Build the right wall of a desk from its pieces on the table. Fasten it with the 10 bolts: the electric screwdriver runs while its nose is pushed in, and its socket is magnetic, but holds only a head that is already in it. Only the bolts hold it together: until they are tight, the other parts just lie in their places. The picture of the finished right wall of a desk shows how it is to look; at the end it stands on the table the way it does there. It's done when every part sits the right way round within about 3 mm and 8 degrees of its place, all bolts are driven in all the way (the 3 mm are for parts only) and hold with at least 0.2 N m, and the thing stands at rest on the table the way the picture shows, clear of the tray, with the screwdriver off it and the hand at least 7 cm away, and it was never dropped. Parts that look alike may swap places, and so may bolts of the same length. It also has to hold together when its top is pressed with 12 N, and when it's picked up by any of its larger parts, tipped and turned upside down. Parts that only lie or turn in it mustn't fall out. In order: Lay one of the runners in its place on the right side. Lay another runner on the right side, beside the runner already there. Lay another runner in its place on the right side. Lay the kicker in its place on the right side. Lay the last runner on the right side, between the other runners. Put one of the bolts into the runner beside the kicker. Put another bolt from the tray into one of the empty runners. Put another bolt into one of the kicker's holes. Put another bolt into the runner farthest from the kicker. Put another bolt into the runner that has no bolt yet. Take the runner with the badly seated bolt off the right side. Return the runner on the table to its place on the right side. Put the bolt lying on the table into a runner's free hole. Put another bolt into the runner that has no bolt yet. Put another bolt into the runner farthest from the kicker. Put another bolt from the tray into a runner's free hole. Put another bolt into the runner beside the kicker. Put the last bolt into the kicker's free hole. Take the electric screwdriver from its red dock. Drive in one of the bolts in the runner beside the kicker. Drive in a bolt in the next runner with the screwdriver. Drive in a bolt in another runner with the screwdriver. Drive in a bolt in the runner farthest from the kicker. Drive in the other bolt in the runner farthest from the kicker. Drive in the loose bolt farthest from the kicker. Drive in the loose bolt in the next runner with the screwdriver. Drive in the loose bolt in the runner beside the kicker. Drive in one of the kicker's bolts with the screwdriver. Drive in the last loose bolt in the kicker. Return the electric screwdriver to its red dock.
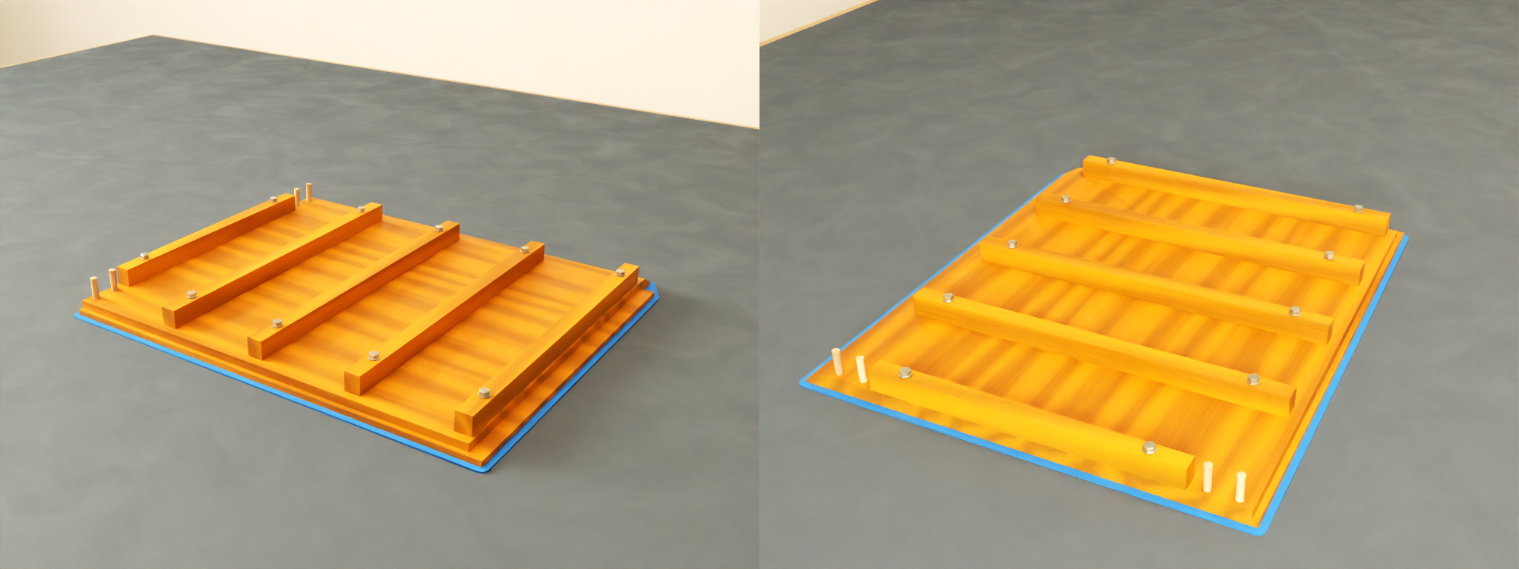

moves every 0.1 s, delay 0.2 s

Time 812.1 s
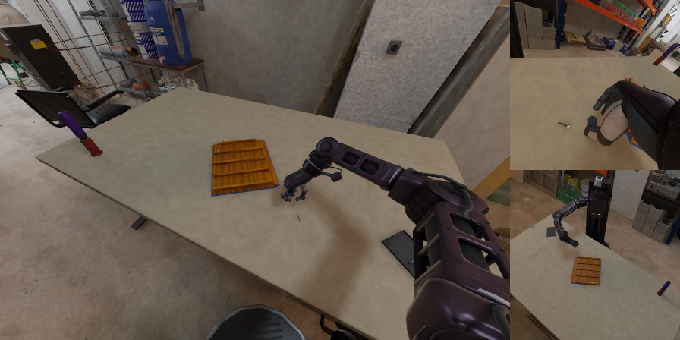C545 R536626331503596472401499487006t515526590i515553592m505537562r492533554l482533548e590572294 E495545

R501516497l500500501
R499512499l500500501e497500503
R499507499
R499502500
hold
